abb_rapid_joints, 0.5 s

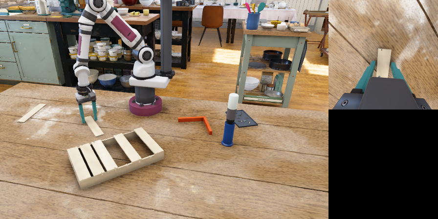R joints 49 34 132 -6 16 84, 190 -219 775, -1 0 -100, -70 71 0, 46. Camera 1113 360 1376, -86 -20 -47, -23 97 0
MoveAbsJ [48.8,33.9,132.1,-6.1,16.0,84.1], vmax, fine, tool0;
g_MoveTo 45.9;

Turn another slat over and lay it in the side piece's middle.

MoveAbsJ [38.7,34.1,131.8,-4.1,16.1,92.2], vmax, fine, tool0;
